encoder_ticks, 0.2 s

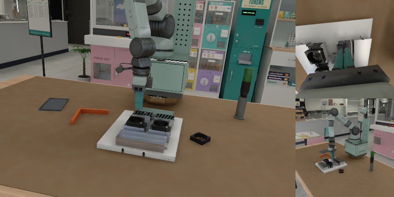R joints 22 45 25 130 -65 19 -34, 352 -35 91, -1 -1 -100, -100 -8 1, 6. Camera 1210 152 428, -93 -17 -33, -20 98 7
2298,2555,2329,3532,1304,2265,1656,6

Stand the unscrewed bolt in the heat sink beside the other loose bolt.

2289,2560,2318,3530,1293,2257,1666,0
